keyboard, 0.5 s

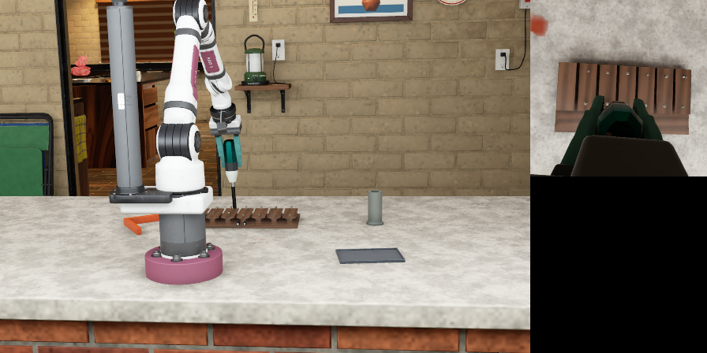R -100 313 1929, 10 93 36, 99 -5 -14, 33. Camera 487, 0 18 98, 100 2 0

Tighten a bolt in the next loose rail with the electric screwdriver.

> d3 f2 j2 x33
